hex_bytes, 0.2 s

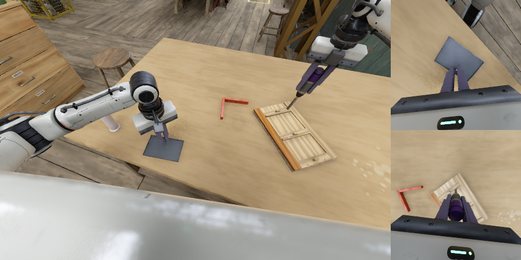R 429 369 439, 1 100 2, 88 0 -47, 29. L -126 490 277, 0 100 1, -85 0 -53, 10. Base. Camera 531, 0 84 55, 100 0 0

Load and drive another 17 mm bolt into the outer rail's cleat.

7F681580B800800800FFF800800800800800800EC3800800800
